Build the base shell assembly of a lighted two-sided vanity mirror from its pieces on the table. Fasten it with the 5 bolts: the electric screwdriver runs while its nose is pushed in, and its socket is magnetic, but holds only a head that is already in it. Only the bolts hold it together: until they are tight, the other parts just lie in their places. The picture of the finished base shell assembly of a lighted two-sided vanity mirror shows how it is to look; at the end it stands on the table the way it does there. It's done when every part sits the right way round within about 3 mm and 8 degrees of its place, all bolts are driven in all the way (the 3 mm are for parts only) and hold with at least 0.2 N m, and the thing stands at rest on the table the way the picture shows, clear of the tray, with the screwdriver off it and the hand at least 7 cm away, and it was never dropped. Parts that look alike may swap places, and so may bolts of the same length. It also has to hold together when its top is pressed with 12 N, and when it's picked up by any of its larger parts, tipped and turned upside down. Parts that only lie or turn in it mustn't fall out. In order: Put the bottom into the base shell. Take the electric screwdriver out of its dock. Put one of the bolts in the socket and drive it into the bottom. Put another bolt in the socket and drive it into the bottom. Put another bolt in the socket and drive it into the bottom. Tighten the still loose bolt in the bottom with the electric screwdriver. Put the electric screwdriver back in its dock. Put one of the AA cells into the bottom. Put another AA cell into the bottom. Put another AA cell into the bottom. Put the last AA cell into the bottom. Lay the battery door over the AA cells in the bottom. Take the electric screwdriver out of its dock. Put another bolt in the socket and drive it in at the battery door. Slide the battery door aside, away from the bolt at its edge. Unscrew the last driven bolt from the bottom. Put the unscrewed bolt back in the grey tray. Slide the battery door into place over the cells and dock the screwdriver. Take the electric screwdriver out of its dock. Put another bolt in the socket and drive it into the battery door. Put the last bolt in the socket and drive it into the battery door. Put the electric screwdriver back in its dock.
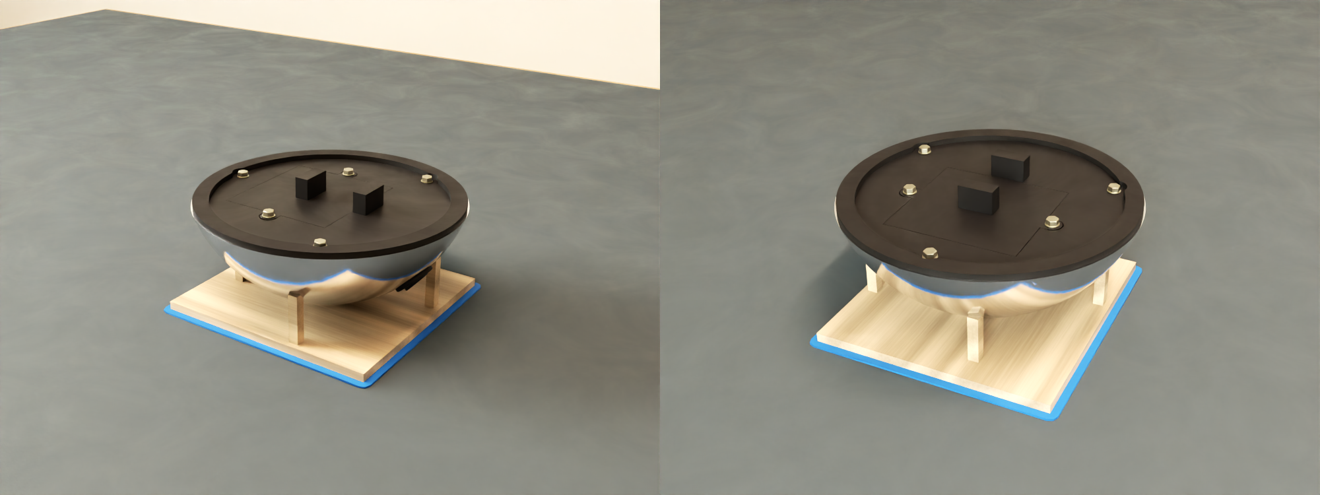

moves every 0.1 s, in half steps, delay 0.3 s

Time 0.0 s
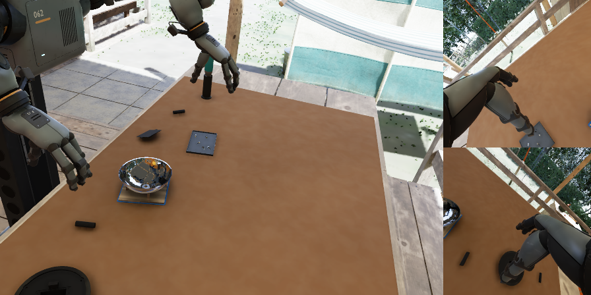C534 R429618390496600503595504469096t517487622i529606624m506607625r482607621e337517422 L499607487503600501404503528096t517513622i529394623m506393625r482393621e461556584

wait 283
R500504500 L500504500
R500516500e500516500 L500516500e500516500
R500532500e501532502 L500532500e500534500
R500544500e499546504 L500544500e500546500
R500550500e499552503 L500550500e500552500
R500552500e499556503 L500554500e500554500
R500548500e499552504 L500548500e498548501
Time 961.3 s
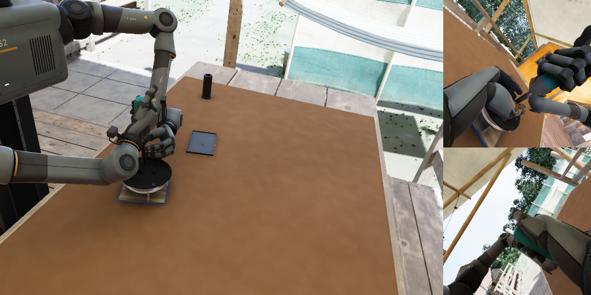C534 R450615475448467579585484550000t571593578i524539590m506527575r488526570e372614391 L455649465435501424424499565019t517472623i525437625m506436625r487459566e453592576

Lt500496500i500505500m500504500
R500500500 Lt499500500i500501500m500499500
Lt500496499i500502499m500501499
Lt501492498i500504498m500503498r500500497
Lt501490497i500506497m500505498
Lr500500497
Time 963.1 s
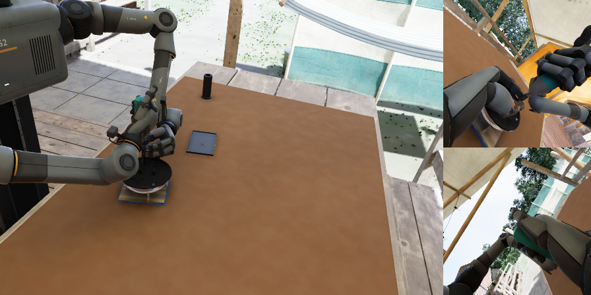C534 R450615475448467579585484550000t571593578i524539590m506527575r488526570e372614391 L455649465435501424424499565006t517466623i524444625m506443624r487458557e453592576

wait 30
Lt504482494i499511495
hold
hold
Li499511496
Lt503479492i499513495m500509496
Lt504475490i499515494m500511495
Lt504474489m500512494
Li499516493
hold
hold
hold
hold
hold
hold
hold
Lt506469485i498519491m500515492
Lt506467485i498520491
Lm500516492
hold
Lt506467484
hold
hold
hold
hold
hold
L500500500500496500500
L499500503500488500500
L497500503500480500500
L497500503500478500500
L497500503500480500500m500516491
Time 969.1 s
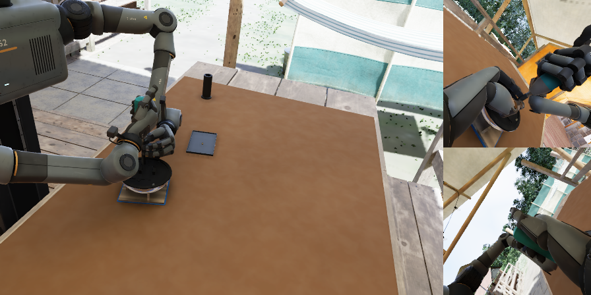C534 R450615475448467579585484550000t571593578i524539590m506527575r488526570e372614391 L455649465437501422422500563004t517466623i524445625m506444624r486457556e453592576

hold
Li498521490
hold
hold
hold
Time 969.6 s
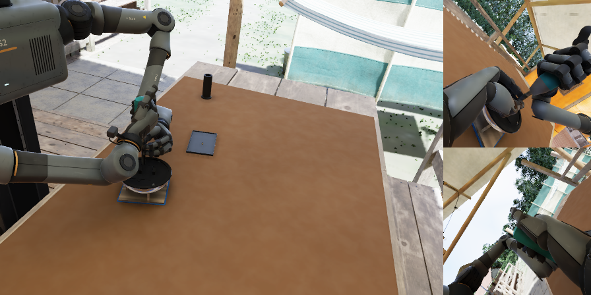C534 R450615475448467579585484550000t571593578i524539590m506527575r488526570e372614391 L455649465449501414414500551004t517465623i524444625m506443625r486457556e450594580

L501500502500498500500
L499500503500488500500
L499500503500480500500e496498506
L497500503501478502500
L497500503501480502500
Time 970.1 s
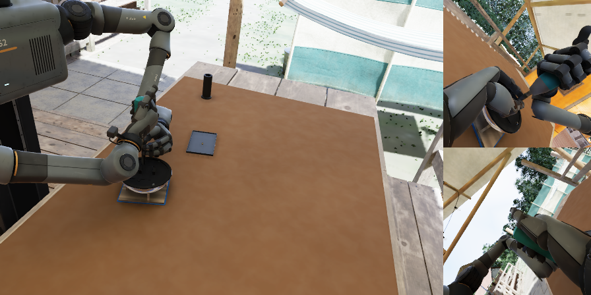C534 R450615475448467579585484550000t571593578i524539590m506527575r488526570e372614391 L454650465452501412412500548004t517465623i524445625m506444625r486457556e450594581

L499500503500486500500
hold
Lt506468485
hold
hold
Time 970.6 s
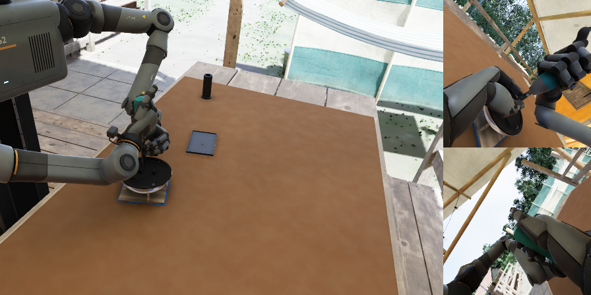C534 R450615475448467578585484550000t571593578i524539590m506527575r488526570e373613392 L454649464465501406406500535004t517465623i524445625m506444625r486457556e449594582

hold
L501500502500492500500
L499500504500482500500
L498500505501478502500
L498500505501478502500
L500500506500484500500
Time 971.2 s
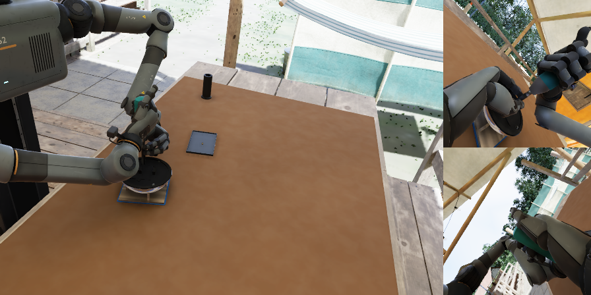C534 R450615475448467578585484550000t571593578i524539590m506527575r488526570e373613392 L454650464467501406406500533004t517465623i524445625m506444625r486457556e449595582

L500500506
hold
hold
hold
hold
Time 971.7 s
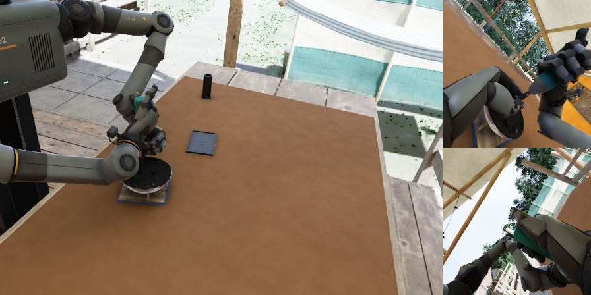C534 R450615475448467578585484550000t571593578i524539590m506527575r488526570e373613392 L454649464482501402402499518004t517465623i524445625m506444624r486457556e449596581

hold
hold
hold
hold
hold
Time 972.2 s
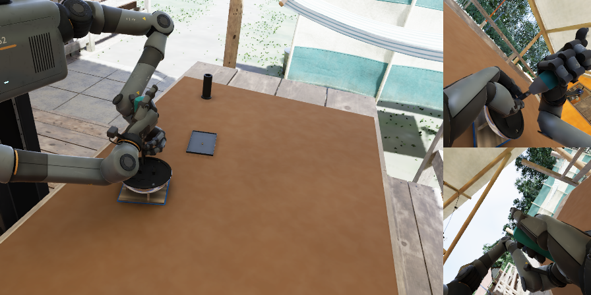C534 R450615475448467578585484550000t571593578i524539590m506527575r488526570e373613392 L454649464482501402402499518004t517465623i524445625m506444624r486457556e449596581

hold
hold
hold
hold
Lm500516491
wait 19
L502500506500496500500
L499500504500492500500
L499500504500488500500
L498500505498486501500
L498500505498486501500
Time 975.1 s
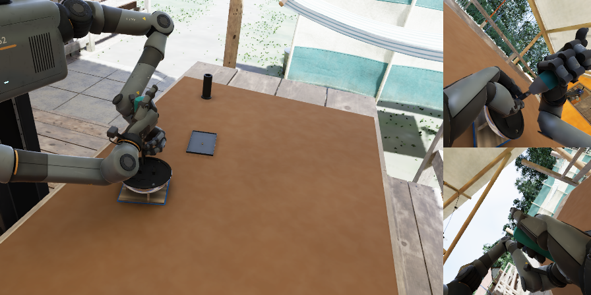C534 R450615475448467578585484550000t571593578i524539590m506527575r488526570e373613392 L454649464483502402401500517004t517465623i524445625m506444624r486457556e449597581

L498500507500486500500
L500500513500484500500t505471486
L502502516500484500500t504472487i498520491m500514492
L502502518501484502500t504470485i499518492
Ri500498491 L500502519501484502500
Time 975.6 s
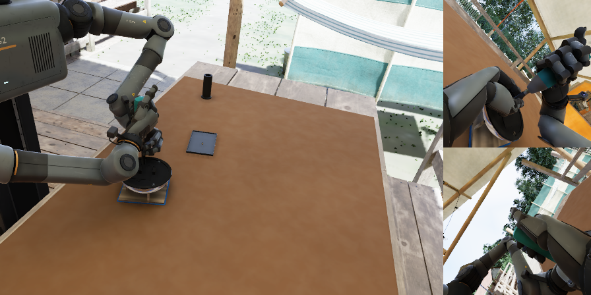C534 R450615475448467578585484550000t571593578i524539590m506527576r488526570e373613392 L453649462495501400400500505000t518461622i524448624m506448623r486457556e450601578

L500502519500488500500
L502502518
L502502518500496500500
hold
hold
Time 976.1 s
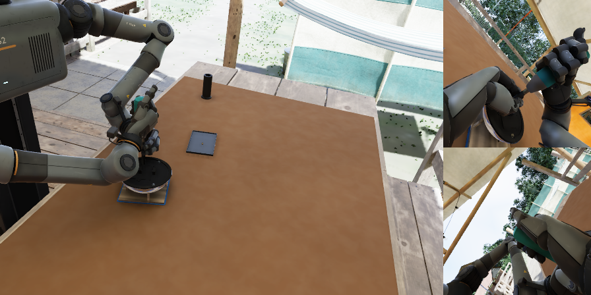C534 R450615475447467578585484550000t571593578i524539590m506527576r488526570e373613392 L453649462507501400400499493000t517460622i524447624m506448624r486457556e450603577

hold
hold
hold
hold
hold
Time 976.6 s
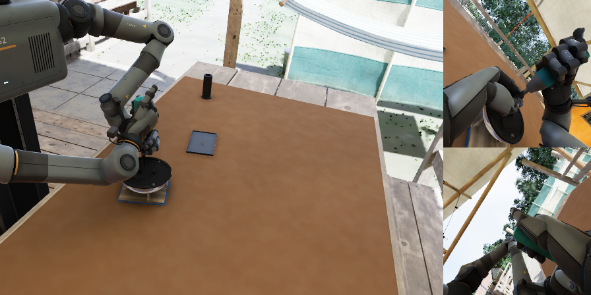C534 R450615475447467578585484550000t571593578i524539590m506527576r488526570e373613392 L453649462508501400400499492000t517460622i524447624m506448624r486457556e450604577

hold
hold
hold
hold
hold
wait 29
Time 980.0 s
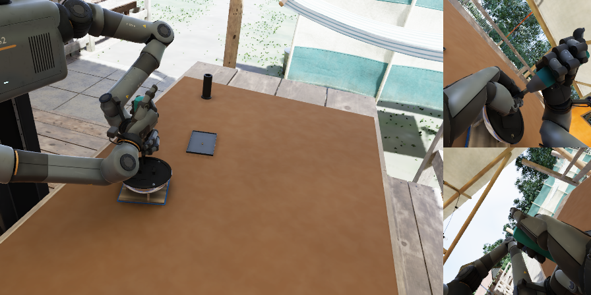C534 R450615475447467578585484550000t571593578i524539590m506527576r488526570e373613392 L453649462508501400400499492000t517460622i524447624m506448624r486457556e450604577

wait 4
Lt503475488i499516493m500511493
Lt501489496i499507497m500505497
Lt500501500i500499500m500499500
Lt500501500
L502502516500500500500t500501499i500499499m500499499
Lt501499499i500499499m500501498
Lt501500499i500497499m500498498
R499498498 L497500499t501507500i501489500m500490499r500501505
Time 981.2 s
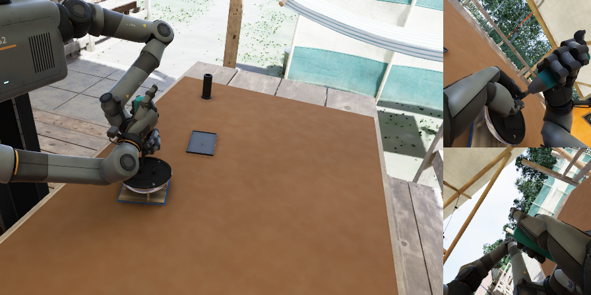C534 R450615475448467578585484550000t571593578i524539590m506527575r488526570e373613392 L454649463509501400400499491005t517466623i524444625m506443625r486457556e450603577

Lt500513500i502484499m500485499r500503506
Li501489500m500488500r500502507
Lt500504500i500496500m500495500r500501505
Lm500500501r500500504
hold
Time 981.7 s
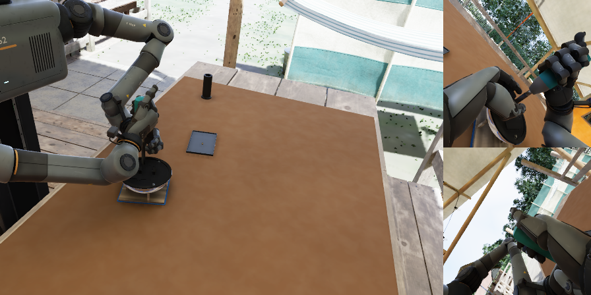C534 R450615475448466578585484550000t571593578i524539590m506527575r488526570e373613392 L454650464508501400400499492028t517475623i526431624m506431624r487459561e449603578

Lm500501501
R499500503 L501500502r500500501
hold
hold
hold
hold
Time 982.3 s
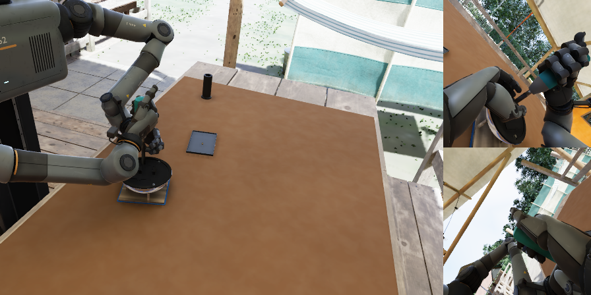C534 R450615475448466579585484550000t571593578i524539590m506527575r488526569e373613392 L454649464508501400400499492031t517477623i526430624m506430625r487460566e449603578

hold
Lt500501501m500499500
L499498504
L498498511t500501500i500498500m500498499e501490504
L499500515m500499500
L500500517t500501500m500499500
L499496528t500502500i500498500m500498500
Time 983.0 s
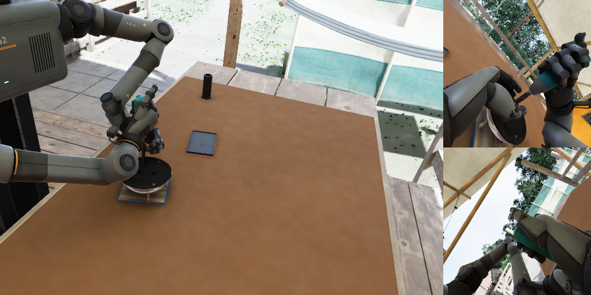C534 R450615475448467579585484550000t571593578i524539590m506527575r488526570e373613392 L454649465508501400400499492032t517478624i526429624m506429625r487460567e449603578

L499492539t500502500
L497492546t500503500i500498500m500497500
L497490546m500498500
L498492530i500499500
hold
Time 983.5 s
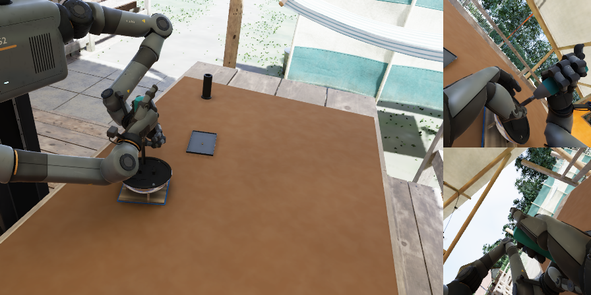C534 R450615475448467579585484550000t571593578i524539590m506527575r488526570e373613391 L453648472508501400400499492037t517480623i526426624m506426624r487460567e448599583

hold
hold
hold
hold
hold
hold
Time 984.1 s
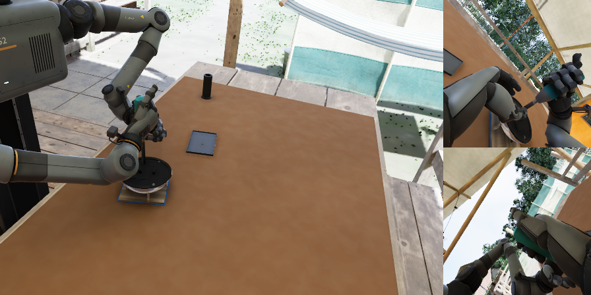C534 R450615475448467579585484550000t571593578i524539590m506527575r488526570e373613391 L453647478508501400400499492040t517481624i526425624m506425624r487460567e445595588

R499498498
hold
R500494500
hold
R498492501
R498490501
R498490501
R498488501
R500486500
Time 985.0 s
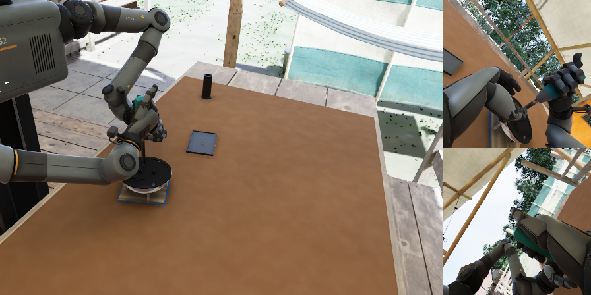C534 R450615475448466578585484550000t571593578i524539590m506527575r488526569e372613391 L453647477508501400400499492040t517481624i526425624m506425624r487460567e445595588

R500484500
R498484501
R498484501 L498500501
R500486500
R500490500
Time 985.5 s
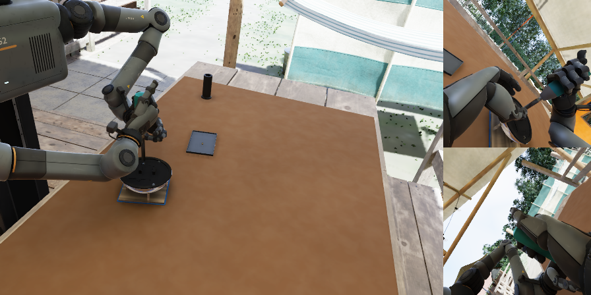C534 R450612475448466579585484550000t571593578i524539590m506527575r488526569e372611391 L453647477508501400400499492040t517481624i526425624m506425624r487460567e445595588

hold
hold
hold
hold
hold
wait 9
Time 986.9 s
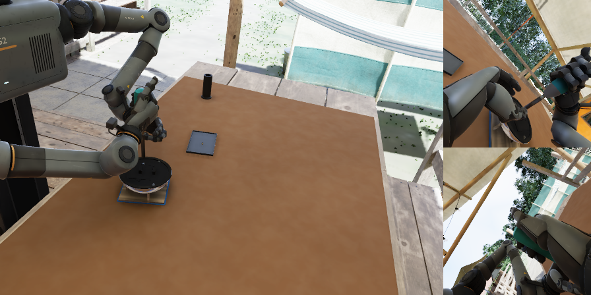C534 R450609475448466579585484550000t571593578i524539590m506527575r488526569e372610390 L453647478508501400400499492040t517481624i526425624m506425624r487460567e445595588

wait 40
Lt500501501i500498501m500501500
Lt500509501i501490502m500511495
Lt500519501i502481502m500527476
Lt500526499i502475499m500529464
Lt500523497i502480497m500517463
Lm500506474
Lm500501489
Lm500501494
Lm500500497
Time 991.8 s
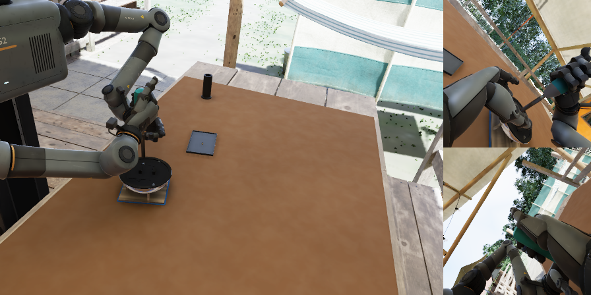C534 R450609475448466579585484550000t571593578i524539590m506527575r488526569e372610390 L453647478508501400400499492063t517507624i529399625m506455589r487460567e445595588

hold
hold
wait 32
R499490496497504499500
R499478490497510499500
R498472477500518500500
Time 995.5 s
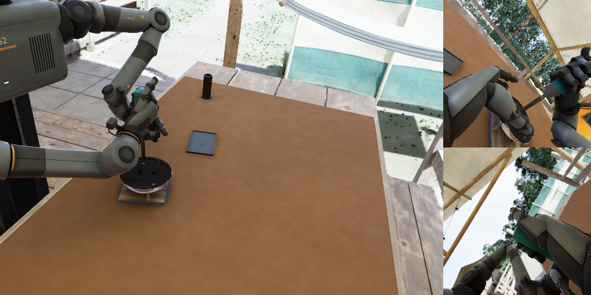C534 R450609475448466579585484550000t571593578i524539590m506527575r488526569e372610390 L453647478508501400400499492071t517513622i529395624m506456575r487460567e445595588

R502472463500524500500
R504474446500528500500
R505476430499532498500
R508482421499536498500
R510486414500538500500
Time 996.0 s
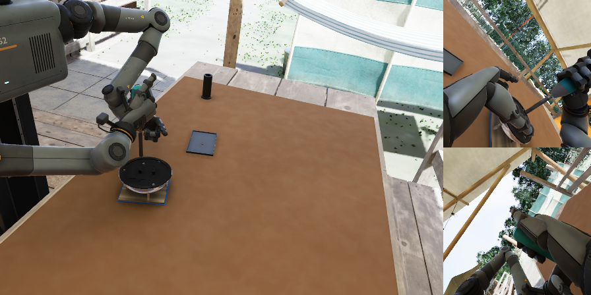C534 R451605470458466584591485539000t571593578i524539590m506527575r488526569e365609386 L453647478508501400400499492071t517513622i529395624m506456575r487460567e445595588

R510490414500536500500
R509492412500536500500
R507494413502536499500
R509494412502538499500
R509496418500536500500
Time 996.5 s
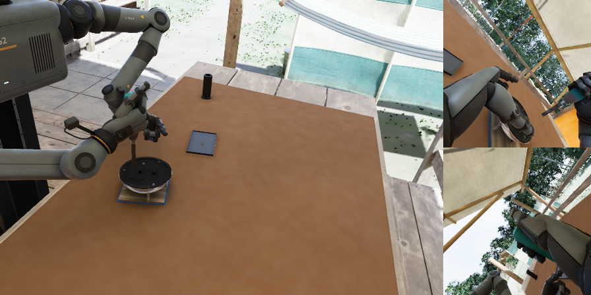C534 R455600448488466593599485507000t571593578i524539590m506527575r488526569e349609380 L453647478508501400400499492071t517513622i529395624m506456575r487460567e445595588

R508496423500534500500
R507498432500532500500
R506498445500530500500e471516508
R505498460499526498500
R504498471499520498500
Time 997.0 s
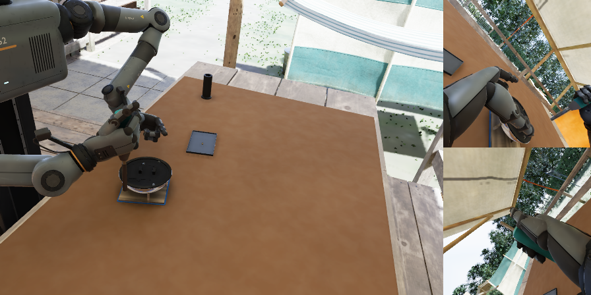C534 R459599423519466592595485474000t571593578i524539590m506527575r488526569e336611379 L453647478508501400400499492071t517513622i529395624m506456575r487460567e445595588

R502500482500516500500
R501498491500514500500
R499498496
hold
hold
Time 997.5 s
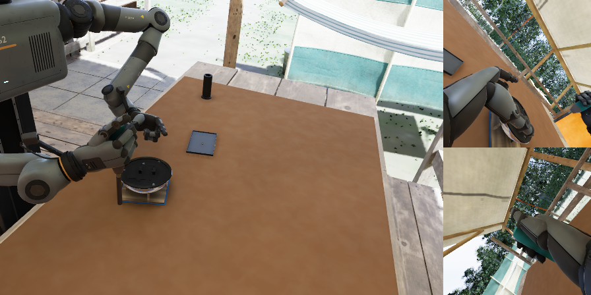C534 R461600412539465586587484454000t571593578i524539590m506527575r488526569e330617382 L453648478508501400400499492071t517513622i529395624m506456575r487460567e445595588

hold
R501498502499500503500
hold
hold
hold
L500498500499500498500
